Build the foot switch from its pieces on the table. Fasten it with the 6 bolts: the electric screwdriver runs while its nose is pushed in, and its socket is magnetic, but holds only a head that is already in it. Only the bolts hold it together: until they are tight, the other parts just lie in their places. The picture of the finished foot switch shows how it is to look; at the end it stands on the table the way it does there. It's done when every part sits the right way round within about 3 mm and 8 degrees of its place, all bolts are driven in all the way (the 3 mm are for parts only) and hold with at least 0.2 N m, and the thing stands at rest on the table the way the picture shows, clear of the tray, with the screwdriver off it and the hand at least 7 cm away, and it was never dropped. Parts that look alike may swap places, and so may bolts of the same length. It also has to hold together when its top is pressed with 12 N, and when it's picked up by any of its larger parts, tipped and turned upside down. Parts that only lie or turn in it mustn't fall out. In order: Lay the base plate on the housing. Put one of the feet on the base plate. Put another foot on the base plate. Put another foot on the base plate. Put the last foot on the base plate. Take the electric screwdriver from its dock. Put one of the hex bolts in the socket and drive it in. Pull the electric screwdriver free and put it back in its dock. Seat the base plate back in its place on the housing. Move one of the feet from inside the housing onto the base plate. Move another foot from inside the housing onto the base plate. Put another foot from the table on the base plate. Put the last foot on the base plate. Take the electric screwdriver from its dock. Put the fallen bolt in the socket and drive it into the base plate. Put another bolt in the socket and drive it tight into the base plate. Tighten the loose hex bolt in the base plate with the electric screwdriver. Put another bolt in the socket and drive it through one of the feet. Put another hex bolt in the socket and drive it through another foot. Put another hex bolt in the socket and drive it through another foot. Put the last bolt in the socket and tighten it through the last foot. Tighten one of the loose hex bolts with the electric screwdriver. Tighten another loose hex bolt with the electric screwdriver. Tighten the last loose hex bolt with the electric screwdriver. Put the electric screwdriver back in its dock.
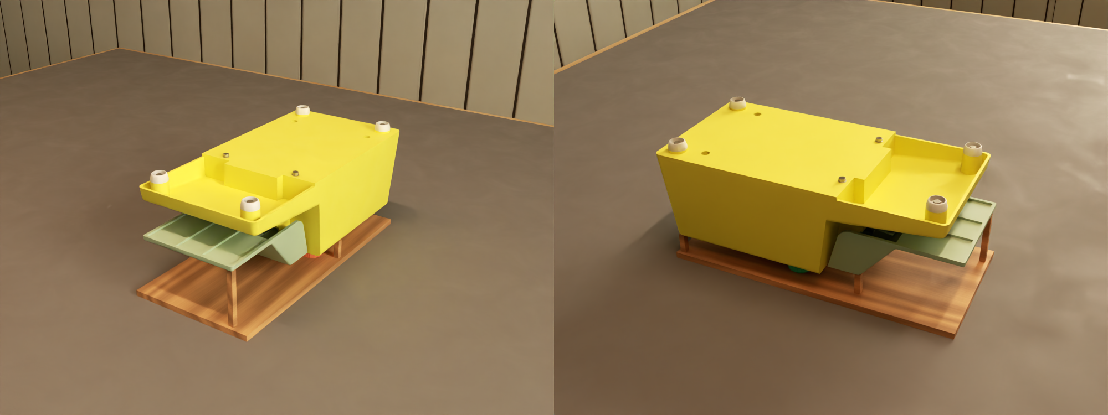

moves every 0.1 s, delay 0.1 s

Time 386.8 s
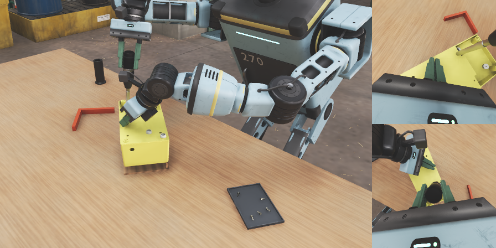C530 R460599497489592462401490503033e452579587 L456635481443575532550501586002e563605458

hold
hold
hold
hold
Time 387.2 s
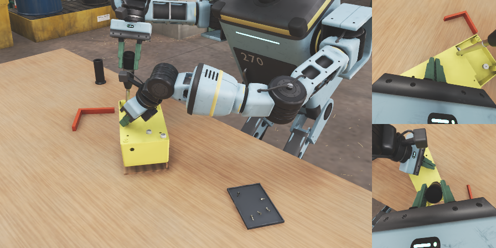C530 R460599497489592463401490503033e452579587 L456635481443575533550501586002e563605458

hold
hold
hold
hold
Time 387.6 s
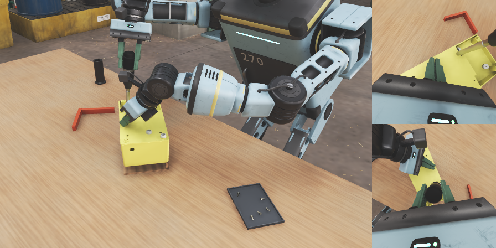C530 R460599497489592463401490503033e452579587 L456635481443575533550501586002e563605458

hold
hold
hold
hold
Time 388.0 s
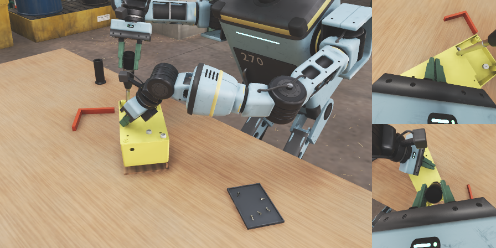C530 R460599497489592463401490503033e452579587 L456635481443575533550501586002e563605458

hold
hold
hold
hold
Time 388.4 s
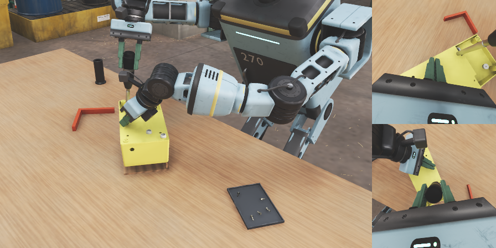C530 R460599497489592463401489503033e452579587 L456635481443575533550501586002e563605458

hold
hold
hold
hold
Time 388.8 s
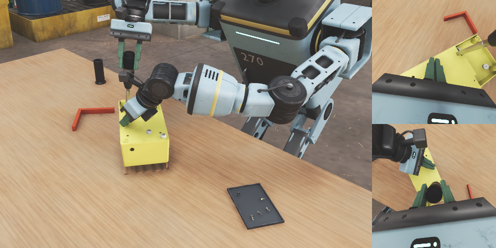C530 R460599497489592463401489503033e452579587 L456635481443575533550501586002e563605458

hold
hold
hold
hold
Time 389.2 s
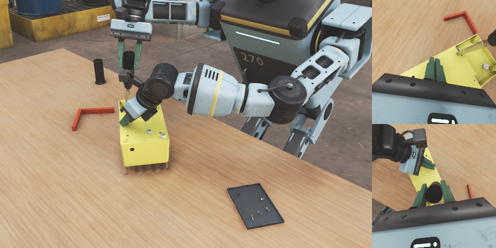C530 R460599497489592463401489503033e452579587 L456635481443575533550501586002e563605458

hold
hold
hold
hold
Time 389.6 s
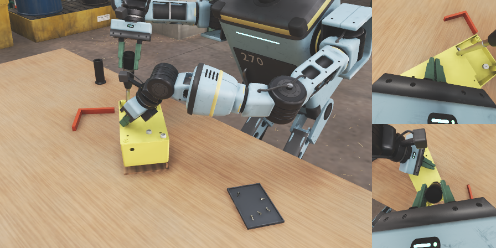C530 R460599497489592463401489503033e452579587 L456635481443575533550501586002e563605458

hold
hold
hold
hold
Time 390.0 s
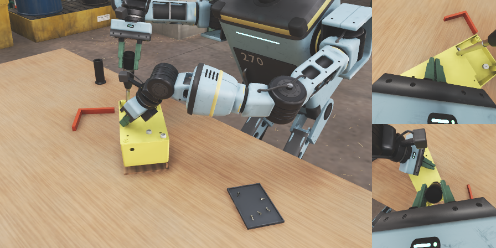C530 R460599497489592463401489503033e452579587 L456635481443575533550501586002e563605458

hold
hold
hold
hold
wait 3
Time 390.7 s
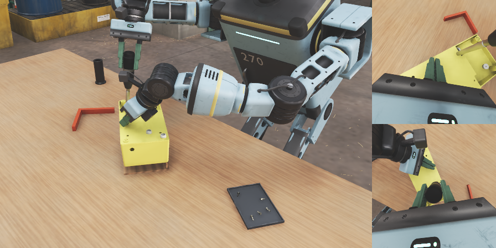C530 R460599497489592463401489503033e452579587 L456635481443575533550501586002e563605458

hold
hold
hold
hold
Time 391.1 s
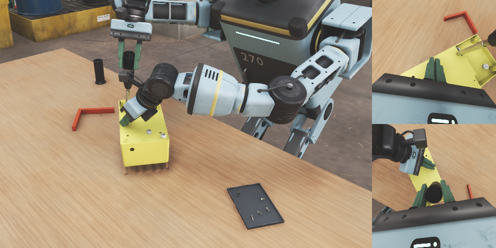C530 R460599497489592463401489503033e452579587 L456635481443575533550501586002e563605458

hold
hold
hold
hold
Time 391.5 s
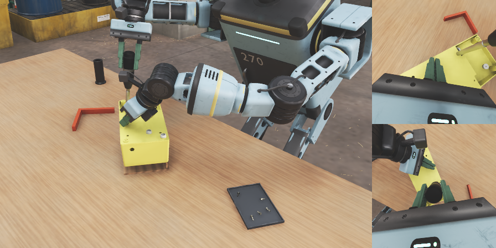C530 R460599497489592463401489503033e452579587 L456635481443575533550501586002e563605458

hold
hold
hold
R500506501
R501507501500500500500 L500521500
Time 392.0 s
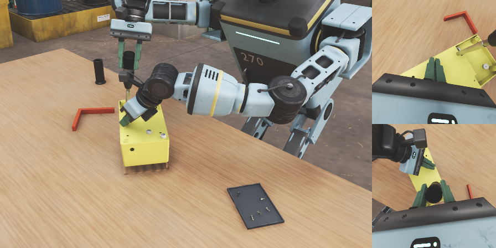C530 R460599497489592463401489503033e452579587 L456635481443575533550501586002e563605458

R502508501
R503508501500499500500 L499521500
R502508501500499500500
hold
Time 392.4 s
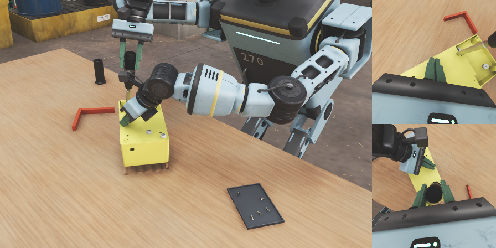C530 R461599497487592462401487503033e452579587 L456635481443575533551501586002e563605458

hold
hold
hold
hold
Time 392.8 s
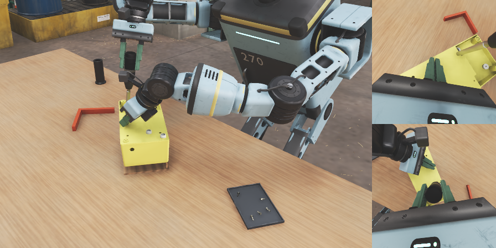C530 R461599498487592462401487503033e452579587 L456635481443575533551501586002e563605458

hold
hold
hold
hold
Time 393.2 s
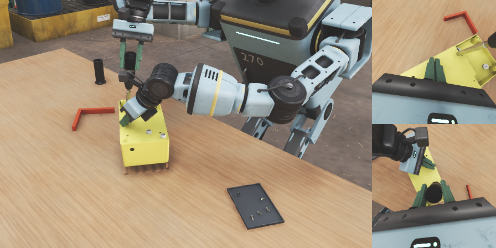C530 R461599498487592462401487503033e452579587 L456635481443575533551501586002e563605458

hold
hold
hold
R501507500
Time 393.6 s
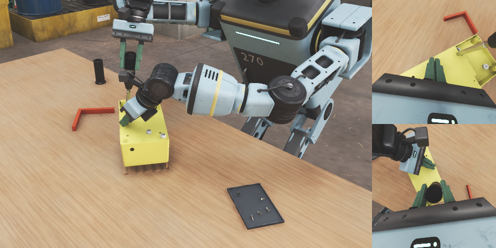C530 R461599498487592462401487503033e452579588 L456635481443575533551501586002e563605458

hold
hold
hold
hold
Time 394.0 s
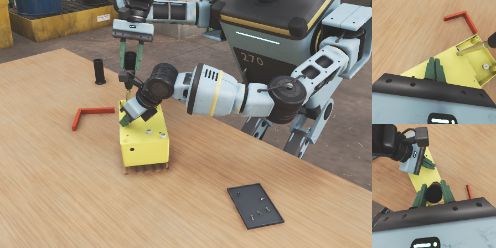C530 R461599498487592462401487503033e452579587 L456635481443575533551501586002e563605458

hold
hold
hold
hold
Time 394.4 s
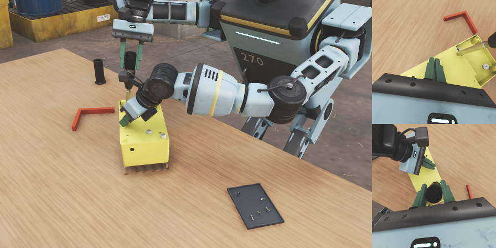C530 R461599498487592462401487503033e452579587 L456635481443575533551501586002e563605458

hold
hold
hold
hold
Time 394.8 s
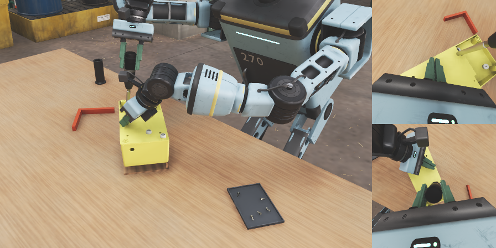C530 R461599498487592462401487503033e452579587 L456635481443575533551501586002e563605458

hold
L499522500
R502508501500500500500
R503509501
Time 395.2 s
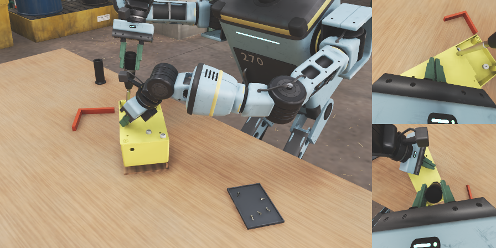C530 R461599498487592462401487503033e452579587 L456635481443575533551501586002e563605458

R503510501500499500500 L499523499
R504510501500499500500
hold
hold
